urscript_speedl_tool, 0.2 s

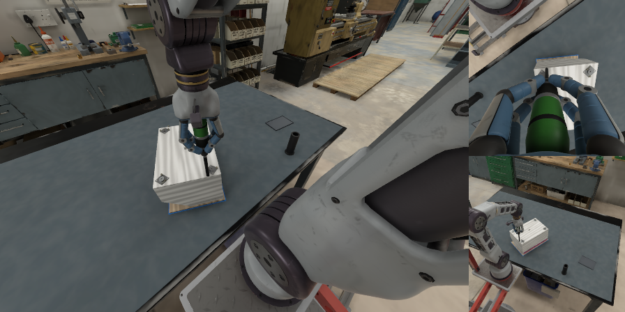R -81 275 310, -3 100 0, -98 -2 -19, 5, tips 18 -10 145, 18 11 145, -18 12 145, -18 -12 145. Base. Camera 570, 0 72 70, 100 0 0

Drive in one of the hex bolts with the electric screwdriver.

speedl(in_tool([0.000, 0.000, 0.000, 0.00, 0.00, 0.00]), a=5)
rq_move(255)
set_thumb([0.000, 0.000, 0.000])
set_index([0.000, 0.000, 0.000])
set_middle([0.000, 0.000, 0.000])
set_ring([0.000, 0.000, 0.000])
set_base([0.000, 0.000, 0.00])
